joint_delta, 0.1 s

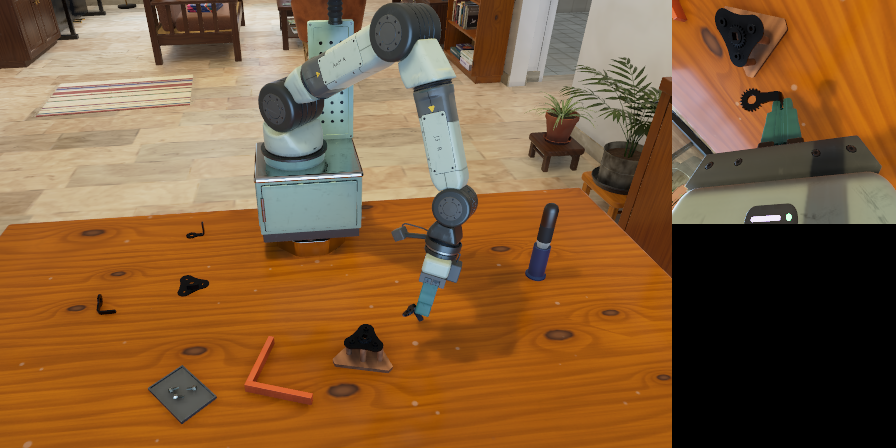R joints -44 51 -10 104 -20 27 -11, 424 204 97, 18 -24 -96, -90 36 -26, 2. Camera 1198 -45 817, -83 8 -55, 10 99 -1

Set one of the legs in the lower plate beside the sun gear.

R516551508429493705443498
